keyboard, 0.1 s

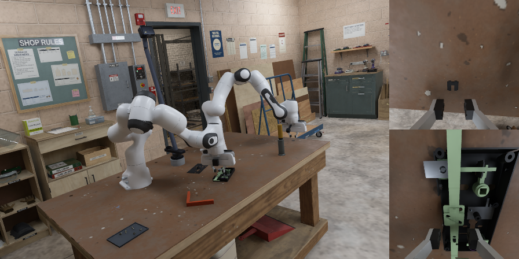R 65 600 1563, -1 100 -1, 92 1 -38, 38. L 690 607 2115, -1 100 0, -78 -1 63, 29. Camera 643, -3 21 98, 99 13 0

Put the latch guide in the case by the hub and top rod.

L> d1 f4 s1
